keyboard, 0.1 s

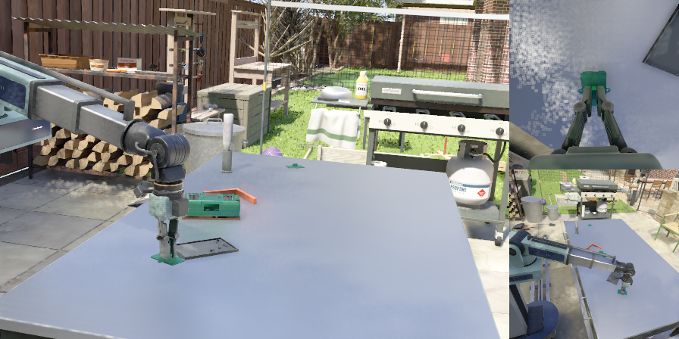R -167 495 1286, 2 100 -1, 61 0 80, 7. Base. Camera 555, 1 23 97, 100 -5 0

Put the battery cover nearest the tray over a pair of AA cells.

> r5 w22 e2 x6
